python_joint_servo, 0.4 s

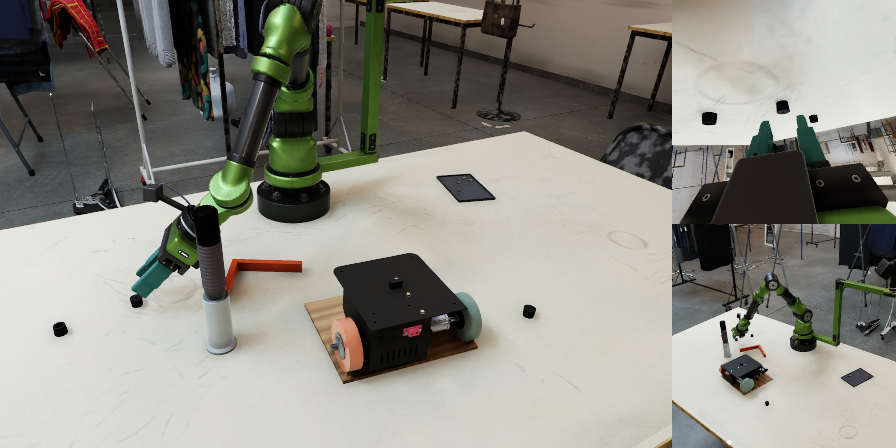R joints 17 35 -26 121 -78 35 -54, 227 -370 48, -22 -67 -71, 95 -33 1, 34. Camera 999 -427 557, -77 42 -49, 47 88 2
arm.servo_j([0.290, 0.607, -0.454, 2.106, -1.359, 0.603, -0.942])
arm.gripper.move(0.034)

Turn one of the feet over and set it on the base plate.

arm.servo_j([0.288, 0.616, -0.457, 2.107, -1.368, 0.599, -0.941])
